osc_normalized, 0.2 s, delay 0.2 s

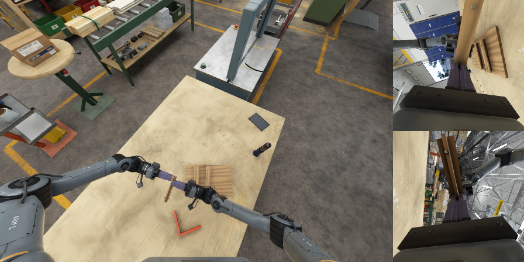R 279 124 155, 30 93 22, -46 -6 89, 5. L 307 146 173, -30 -93 -23, 47 7 -88, 6. Base. Head 0 64. Camera 222 0 931, 44 0 -90, 0 -100 0

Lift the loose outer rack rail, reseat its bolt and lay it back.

[0.000, 0.000, 0.000, 0.000, 0.000, 0.000, 1.00, 0.010, 0.034, 0.012, 0.000, 0.000, 0.000, 1.00, 0.000, 0.000, 0.000, 0.000, 0.000]
